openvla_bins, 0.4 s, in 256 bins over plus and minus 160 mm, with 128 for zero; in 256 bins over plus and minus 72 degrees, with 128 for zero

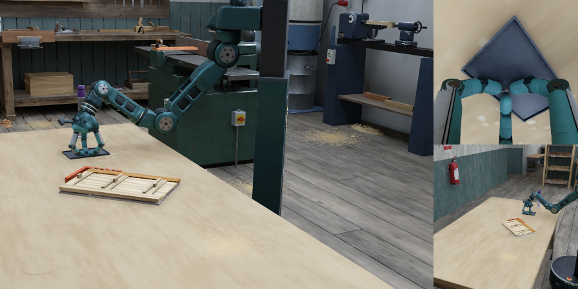R -471 39 2101, -3 97 26, 65 -18 74, 16, tips 0 -16 136, 14 8 136, -14 8 137. Base. Camera 593, 3 -97 -26

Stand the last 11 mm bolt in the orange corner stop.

128 129 129 128 128 128 7 128 131 126 124 126 126 132 126 126 128 128 128
